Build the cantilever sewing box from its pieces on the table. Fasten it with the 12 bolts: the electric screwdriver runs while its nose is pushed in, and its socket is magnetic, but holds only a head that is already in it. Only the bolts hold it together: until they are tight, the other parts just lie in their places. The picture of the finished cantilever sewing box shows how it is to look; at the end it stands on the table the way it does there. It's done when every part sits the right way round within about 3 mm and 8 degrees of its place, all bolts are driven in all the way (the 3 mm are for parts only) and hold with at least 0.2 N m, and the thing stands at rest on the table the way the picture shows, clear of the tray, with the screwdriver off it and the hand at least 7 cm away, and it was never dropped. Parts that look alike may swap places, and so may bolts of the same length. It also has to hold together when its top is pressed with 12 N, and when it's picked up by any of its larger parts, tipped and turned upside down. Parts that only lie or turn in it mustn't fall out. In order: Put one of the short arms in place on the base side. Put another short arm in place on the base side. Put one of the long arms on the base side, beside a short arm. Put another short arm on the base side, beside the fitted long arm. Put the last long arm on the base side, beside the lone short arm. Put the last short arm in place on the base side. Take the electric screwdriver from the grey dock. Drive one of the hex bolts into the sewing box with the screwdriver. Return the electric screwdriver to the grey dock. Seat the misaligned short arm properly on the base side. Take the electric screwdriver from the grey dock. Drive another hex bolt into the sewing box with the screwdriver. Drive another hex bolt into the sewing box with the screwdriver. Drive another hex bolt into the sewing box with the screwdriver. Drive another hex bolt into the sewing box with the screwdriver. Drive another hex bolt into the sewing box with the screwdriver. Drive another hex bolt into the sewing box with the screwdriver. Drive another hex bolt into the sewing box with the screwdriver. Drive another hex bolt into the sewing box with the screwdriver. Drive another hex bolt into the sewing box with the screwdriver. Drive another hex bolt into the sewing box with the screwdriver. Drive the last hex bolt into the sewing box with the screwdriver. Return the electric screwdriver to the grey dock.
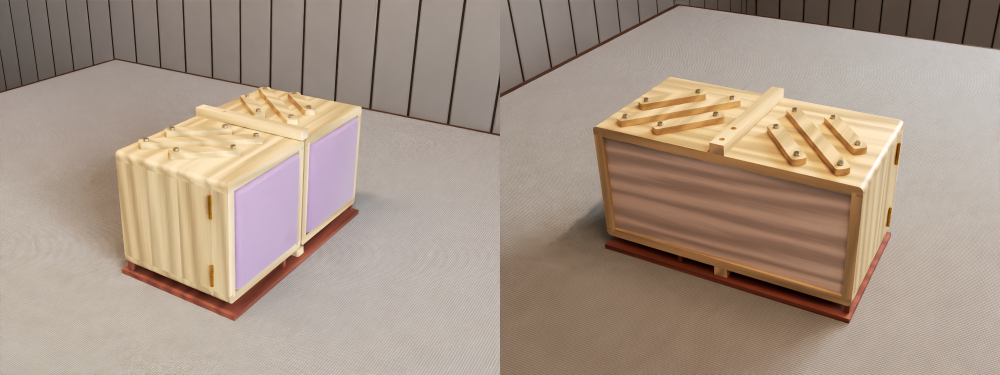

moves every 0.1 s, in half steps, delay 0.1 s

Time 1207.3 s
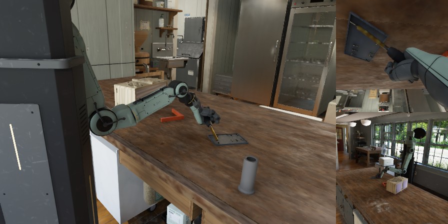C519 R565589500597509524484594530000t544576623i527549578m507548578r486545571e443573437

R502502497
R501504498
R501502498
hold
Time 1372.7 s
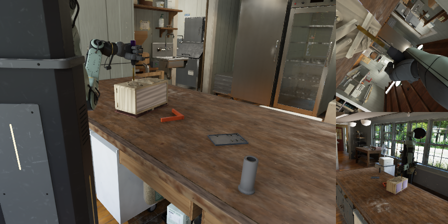C519 R471525569599505488512504599000t544576623i527549578m507548578r487545571e415564474

R503510499
R503510499
R502510501
hold
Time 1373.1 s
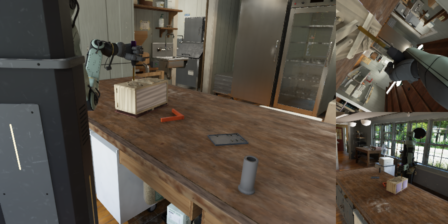C519 R471526569599506488512504599000t544576623i527549578m507548578r487545571e415564474

hold
hold
R499508502m501508494
hold
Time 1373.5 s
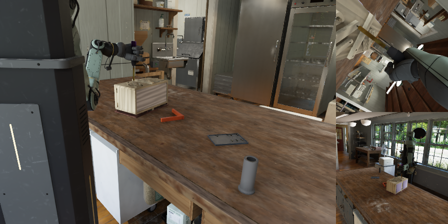C519 R471527569599506488512504599000t544576623i527549578m507548578r487545571e415564474

hold
Rm500508494
hold
hold
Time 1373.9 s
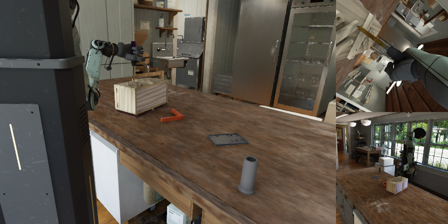C519 R471527569599506488512504599000t544576623i527549578m507548577r487545571e415564474

Ri501507493
R499510502
hold
hold
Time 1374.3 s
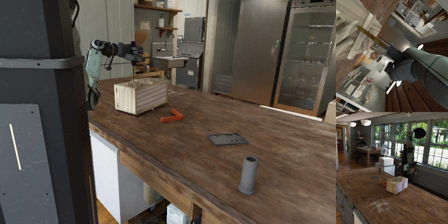C519 R471527569599506488512504599000t544576623i527549578m507548578r487545571e415564474

hold
R500508500
hold
R502508501r499504496
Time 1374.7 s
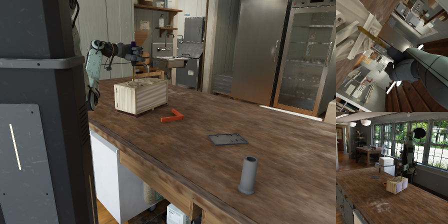C519 R471527568599506488512504599000t544576623i527549578m507548578r487545571e415565473

hold
R501508503
hold
Rm499508494
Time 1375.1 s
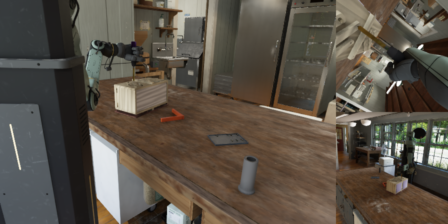C519 R471527568599506488512503599000t544576623i527549578m507548578r486545571e415565473

hold
hold
hold
R500510500
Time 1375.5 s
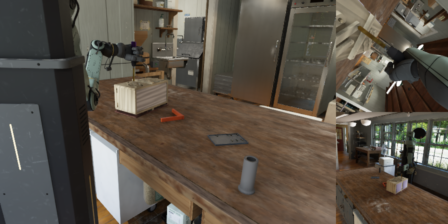C519 R471527569599506488512504599000t544576623i527549578m506548578r486545571e415565473

Rm500508494
hold
R501508503r500504495
hold
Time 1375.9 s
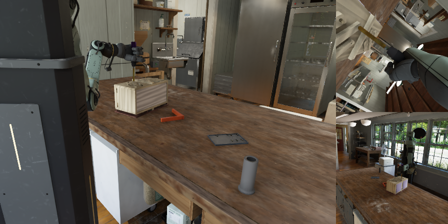C519 R471528568599506488512503599000t544576623i527549578m507548578r486545571e415565473

Ri502507492m501508494
R502508501
Rr500504496
hold
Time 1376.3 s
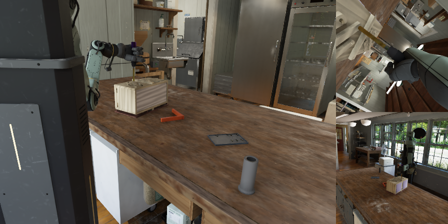C519 R471528568599506488512504599000t544576623i528549578m507548577r487545570e416565473

R502510501
Ri501507493
hold
Ri500507493
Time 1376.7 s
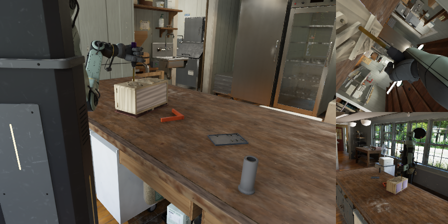C519 R471528568599507488512504599000t544576623i528549578m507548577r487545570e416565473

hold
Rm499508494
hold
hold
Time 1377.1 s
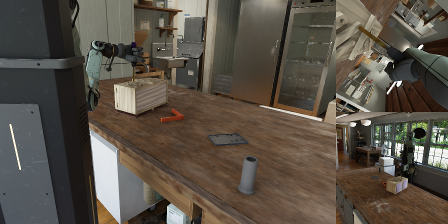C519 R471528568599507488512503599000t544576623i527549578m507548578r487545571e416565473

Ri501507492
hold
hold
hold
